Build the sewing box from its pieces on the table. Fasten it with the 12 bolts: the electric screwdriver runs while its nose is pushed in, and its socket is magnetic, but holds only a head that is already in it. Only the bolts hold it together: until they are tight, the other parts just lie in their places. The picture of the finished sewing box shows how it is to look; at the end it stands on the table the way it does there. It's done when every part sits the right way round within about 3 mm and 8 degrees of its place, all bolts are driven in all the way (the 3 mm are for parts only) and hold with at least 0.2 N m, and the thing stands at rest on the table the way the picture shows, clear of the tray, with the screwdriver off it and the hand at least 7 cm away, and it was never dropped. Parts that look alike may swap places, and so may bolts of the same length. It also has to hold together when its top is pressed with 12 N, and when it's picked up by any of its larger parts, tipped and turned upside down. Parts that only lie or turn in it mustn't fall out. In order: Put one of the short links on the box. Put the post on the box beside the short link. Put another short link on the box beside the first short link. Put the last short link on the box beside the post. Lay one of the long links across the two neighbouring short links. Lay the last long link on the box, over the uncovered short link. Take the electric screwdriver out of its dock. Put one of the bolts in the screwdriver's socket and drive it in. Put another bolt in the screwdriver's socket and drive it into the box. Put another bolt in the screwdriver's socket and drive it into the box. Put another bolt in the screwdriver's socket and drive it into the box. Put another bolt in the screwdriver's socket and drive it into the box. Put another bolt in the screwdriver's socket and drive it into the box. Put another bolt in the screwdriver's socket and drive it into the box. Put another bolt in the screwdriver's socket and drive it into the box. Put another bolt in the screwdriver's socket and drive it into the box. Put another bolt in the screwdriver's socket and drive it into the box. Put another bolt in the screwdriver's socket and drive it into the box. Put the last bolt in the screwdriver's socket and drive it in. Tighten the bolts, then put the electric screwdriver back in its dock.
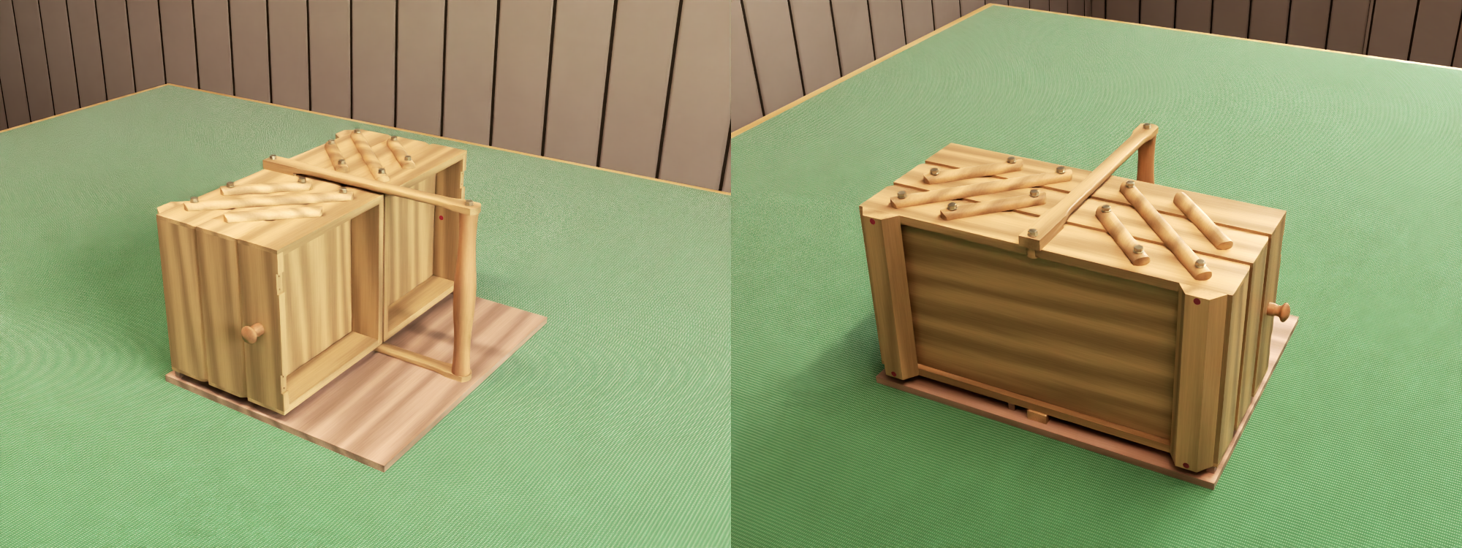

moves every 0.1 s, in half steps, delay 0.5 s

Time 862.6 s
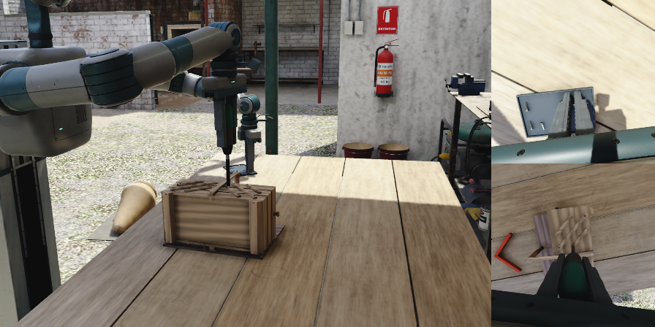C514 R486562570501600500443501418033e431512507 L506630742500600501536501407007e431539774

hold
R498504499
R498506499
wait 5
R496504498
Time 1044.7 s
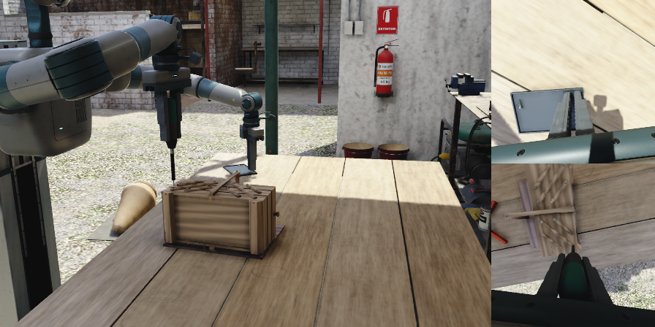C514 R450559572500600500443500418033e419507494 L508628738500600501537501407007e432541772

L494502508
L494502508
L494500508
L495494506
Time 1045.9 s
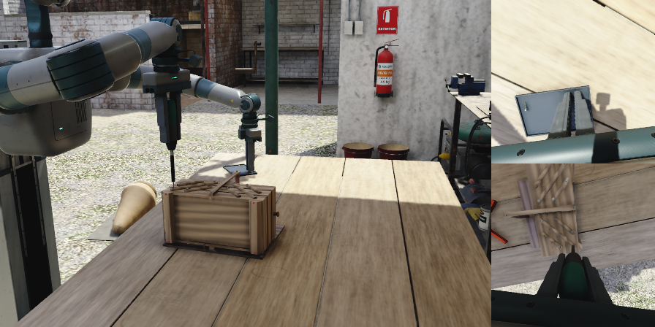C514 R450559572500600500443500418033e420507494 L507628740500600500534501406007e431540773

hold
hold
L499498497
hold
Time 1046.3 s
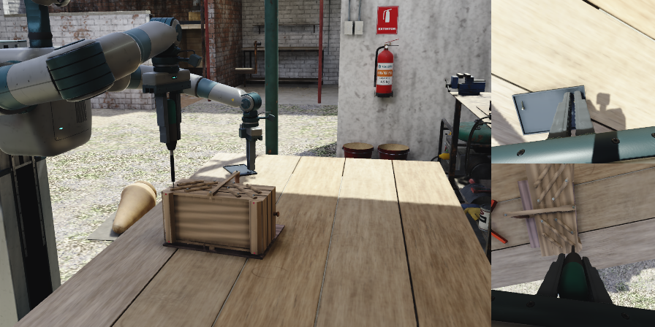C514 R450559572500600500443500418033e420507494 L507627738499600501534501406007e432541773

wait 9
R496498498
R497502496
R495506496
R495506496
R496504498
R496506498
R498504499
R498502499
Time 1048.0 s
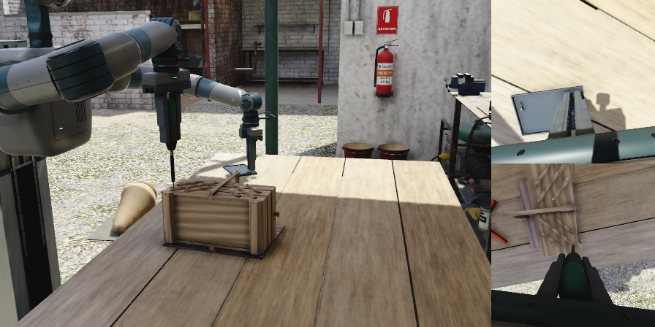C514 R450560572500600500443500418033e420507494 L508627738500600500534501406007e432541772

R496500498
hold
R496502498
hold
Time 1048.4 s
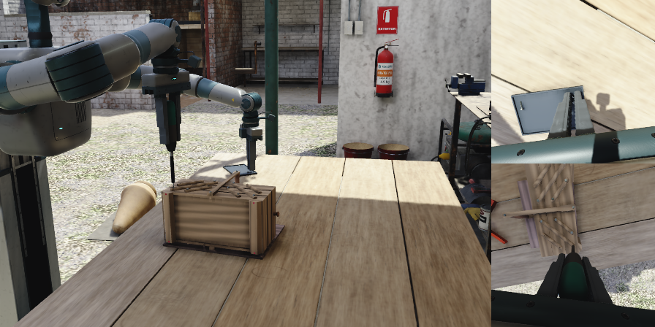C514 R450560572500600500443500418033e419508494 L508627738500600500534501406007e432541772

hold
hold
hold
hold
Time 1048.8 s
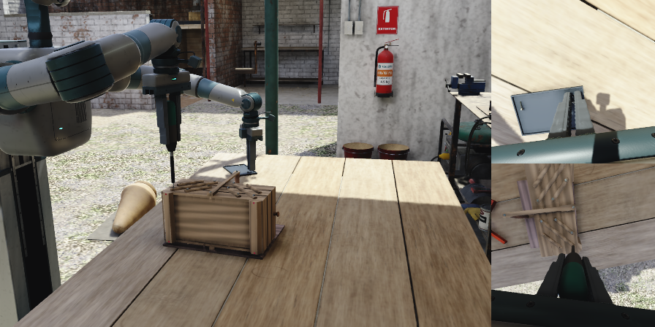C514 R450560572500600500443500418033e419508494 L508627738500600500534501406007e432541772

hold
hold
hold
Re516558508
Le505500498
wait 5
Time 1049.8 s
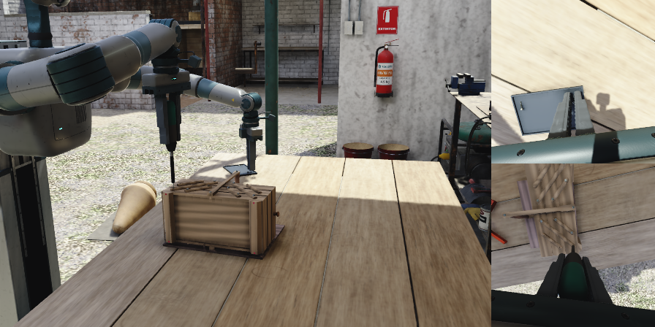C514 R450560572500600500443500418033e421513495 L508627738500600500534501406007e432541773

hold
hold
hold
R496500498
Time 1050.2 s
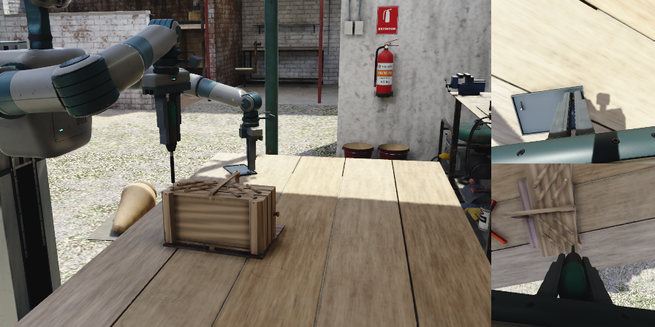C514 R450560572500600500443500418033e421514495 L508627738500600500534501406007e432540773

R496496500
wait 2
R496500500
R496504498
hold
R498502499
hold
R496500498
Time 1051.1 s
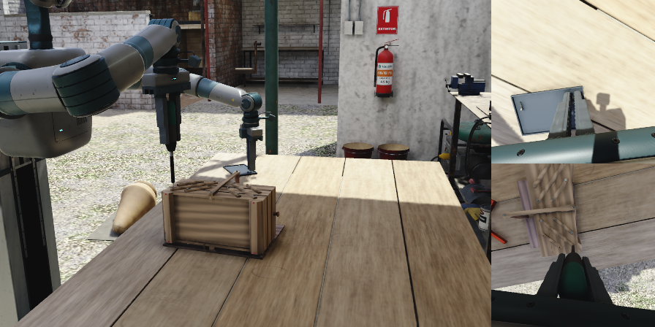C514 R450560572500600500443500418033e421514495 L508627738500600500534501406007e432540773

R496502498
R496504498
R498506499
R498506499
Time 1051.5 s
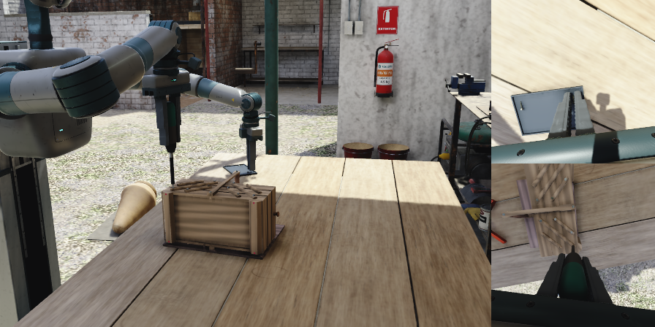C514 R450561572500600501443500418033e421515495 L508627738500600500534501406007e432540773

R498504499
R496504498
hold
hold
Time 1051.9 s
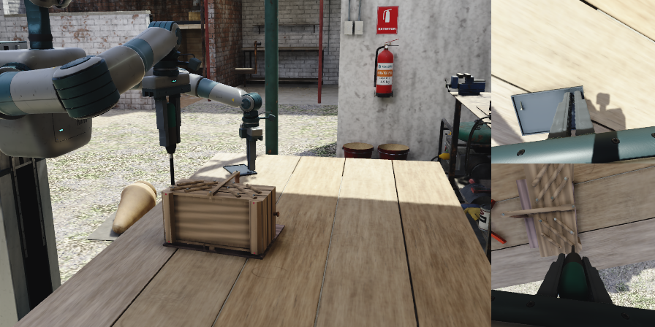C514 R450562572500600500443500418033e421515495 L508627738500600500534501406007e432540773

hold
hold
hold
hold
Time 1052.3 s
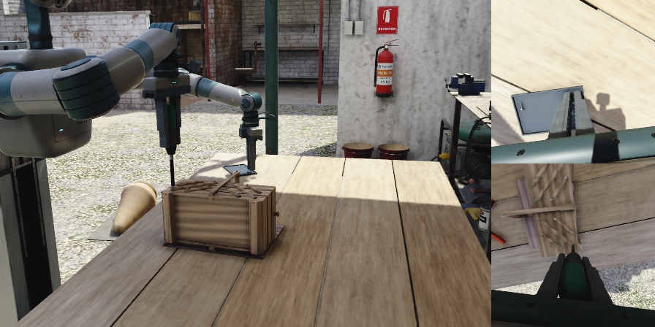C514 R450563572500600500443500418033e421516495 L508627738500600500534501406007e432540773

Re518560513
Le504502497
hold
hold
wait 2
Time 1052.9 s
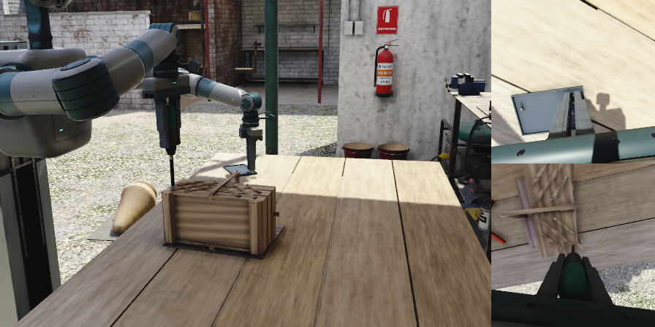C514 R450562572500600500443500418033e422517495 L508627738500600500534501406007e432540773

hold
hold
hold
hold
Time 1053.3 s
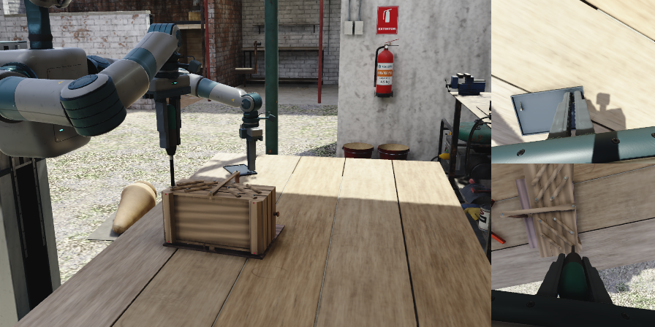C514 R450563572500600500443500418033e424524496 L508627738500600500534501406007e432540773

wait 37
L498500499
L498508499500498500500
L498514499
L498516499
L498512499
L498506499
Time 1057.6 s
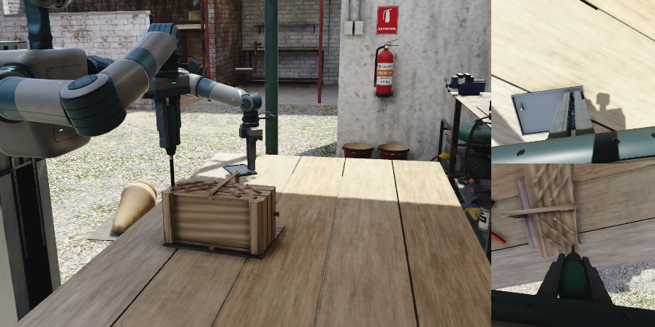C514 R450563572500600500443500418033e424524496 L508627738500600500534501406007e432540773

hold
hold
hold
hold
